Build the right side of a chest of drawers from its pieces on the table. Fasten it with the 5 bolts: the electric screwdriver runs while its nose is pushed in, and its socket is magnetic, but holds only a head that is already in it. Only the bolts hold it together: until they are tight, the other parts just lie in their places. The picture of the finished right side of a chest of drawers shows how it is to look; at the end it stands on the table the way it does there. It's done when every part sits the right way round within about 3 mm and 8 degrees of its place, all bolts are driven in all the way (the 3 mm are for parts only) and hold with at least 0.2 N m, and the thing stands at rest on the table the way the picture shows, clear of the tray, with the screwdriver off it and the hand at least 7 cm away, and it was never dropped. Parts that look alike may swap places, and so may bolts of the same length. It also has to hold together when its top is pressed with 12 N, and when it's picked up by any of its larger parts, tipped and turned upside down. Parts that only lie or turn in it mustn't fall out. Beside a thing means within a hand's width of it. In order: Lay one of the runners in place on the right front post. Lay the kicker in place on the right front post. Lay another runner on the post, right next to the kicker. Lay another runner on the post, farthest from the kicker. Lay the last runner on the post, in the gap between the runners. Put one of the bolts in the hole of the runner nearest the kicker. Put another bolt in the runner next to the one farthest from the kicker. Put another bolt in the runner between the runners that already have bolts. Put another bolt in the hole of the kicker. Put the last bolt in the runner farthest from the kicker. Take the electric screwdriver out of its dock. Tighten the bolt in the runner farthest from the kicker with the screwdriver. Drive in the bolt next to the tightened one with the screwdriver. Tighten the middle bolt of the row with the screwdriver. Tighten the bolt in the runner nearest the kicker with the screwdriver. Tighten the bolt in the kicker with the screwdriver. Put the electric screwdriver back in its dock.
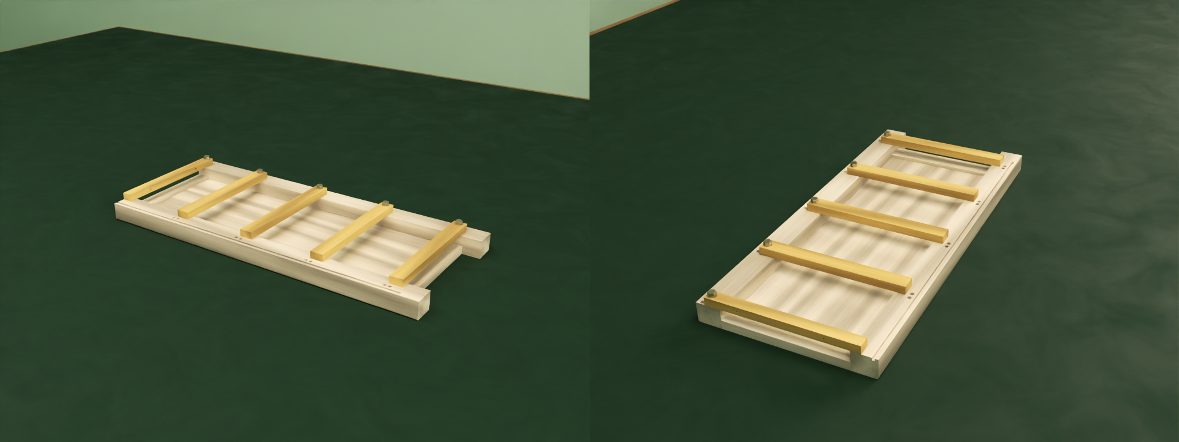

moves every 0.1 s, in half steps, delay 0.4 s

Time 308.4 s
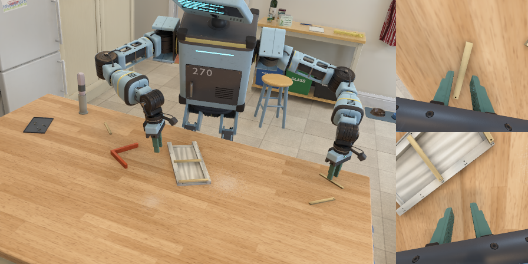C529 R476700579514599502479505402030e418636631 L662719577500600499420500440030e673638649

R464490524501512503500
R482496512502506501500
R494500504502502501500
hold
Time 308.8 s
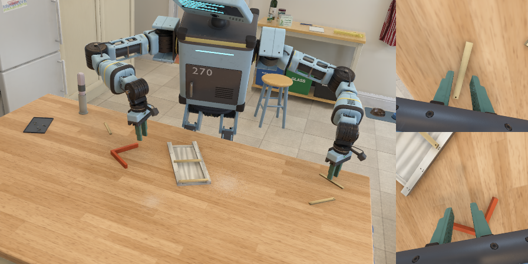C529 R459695591511599502460506409030e404632646 L662719577500600499420500440030e673638649

R500500500
hold
hold
hold
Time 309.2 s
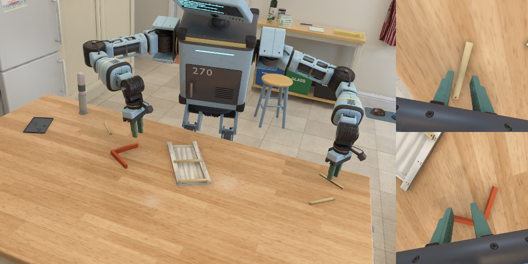C529 R456695593510599502456506410030e401631650 L662719577500600499420500440030e673638649

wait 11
L500504500
L502514501
L502520501
L500520500
L497516501
L499510502
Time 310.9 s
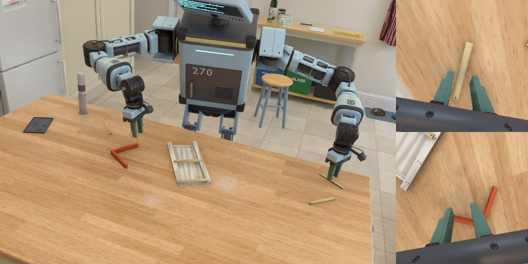C529 R456695593510599502456506410030e401631650 L662720577500600499420500440030e673638649

L502506501
hold
hold
L500500500500500500470
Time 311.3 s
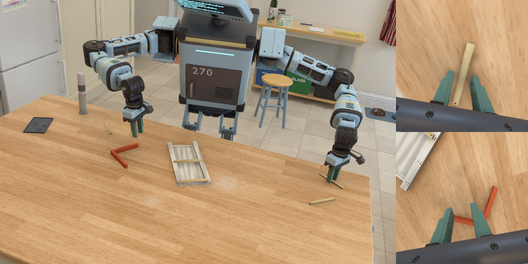C529 R456695593510599502456506410030e401631650 L662724578500600499420500440030e672640648

hold
hold
hold
hold
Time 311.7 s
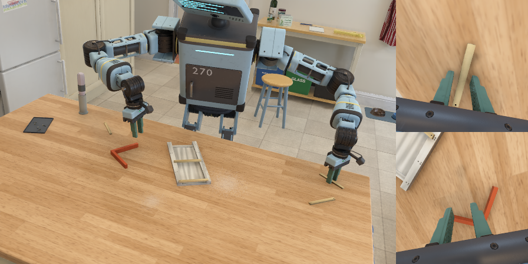C529 R456695593510599502456506410030e401631650 L662725578500600499420500440027e672640648

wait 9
L500496500
L496478500500498500500
L486458498500496500500
L458448497500492500500
L430450496500486500500
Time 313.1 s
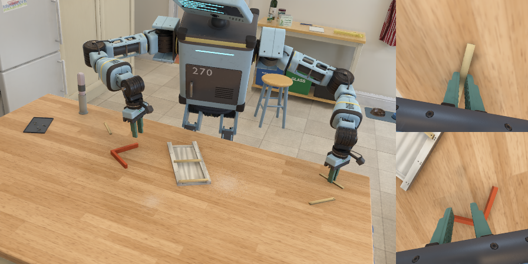C529 R456695593510599502456506410030e401631650 L662724578500600499420500440011e672640648

L411462495501480498500
L399478496502478501500
L396490495502478501500
L396496495500478500500e475526461
